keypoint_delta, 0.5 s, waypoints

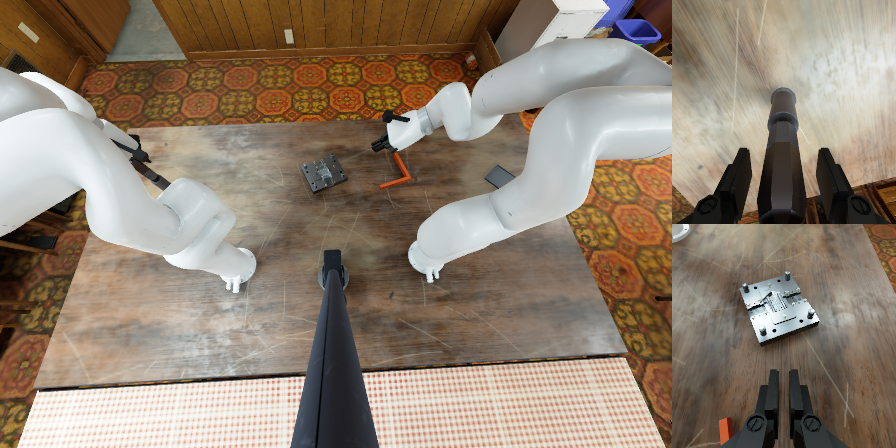R 152 632 543, -77 64 -4, -5 0 100, 8. L -637 599 434, 0 100 0, -30 0 -96, 56. Camera 782, 0 93 36, 100 0 0

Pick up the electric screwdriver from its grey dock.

R500500500500500495500500504 L500500500514500546486500454
